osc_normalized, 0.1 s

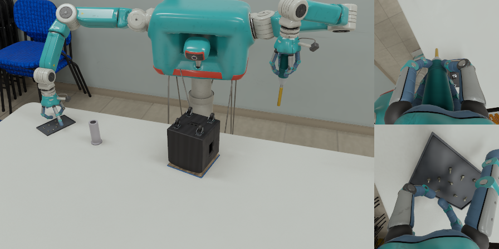R 285 -644 784, 0 0 -100, 74 -67 0, 11, tips 0 -12 111, 97 0 108, 0 13 111, -96 0 108. L 398 350 1154, -1 1 -100, 94 35 0, 27, tips 0 20 122, 20 0 122, 0 -20 122, -21 0 122. Base. Camera 1589 264 1693, -82 -17 -55, -20 98 -1

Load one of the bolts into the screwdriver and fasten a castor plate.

[-0.002, -0.001, -0.018, 0.000, 0.000, 0.000, 0.82, 0.000, 0.000, 0.000, 0.000, 0.000, 0.000, 0.000, 0.000, 0.000, 0.000, 0.000, 0.000, 0.000, 0.000, 0.000, 0.000, 0.000, 0.000, 0.81, 0.000, 0.000, 0.000, 0.000, 0.000, 0.000, 0.000, 0.000, 0.000, 0.000, 0.000, 0.000, 0.000, 0.000, 0.000]
